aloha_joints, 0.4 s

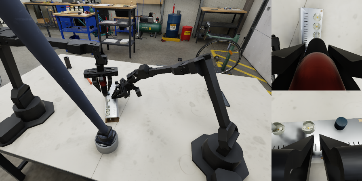R joints 58 34 85 54 45 91, 257 71 52, -27 65 -71, 92 38 0, 8. L joints 73 10 88 2 80 96, 177 75 166, -2 -3 -100, -39 92 -2, 35. Camera -310 -211 571, 77 20 -60, 26 -97 1
[1.268, 0.173, 1.543, 0.029, 1.403, 1.667, 0.52, 1.017, 0.596, 1.483, 0.940, 0.788, 1.592, 0.13]

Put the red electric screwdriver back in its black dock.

[1.269, 0.172, 1.554, 0.029, 1.388, 1.674, 0.36, 1.017, 0.597, 1.482, 0.941, 0.788, 1.589, 0.12]
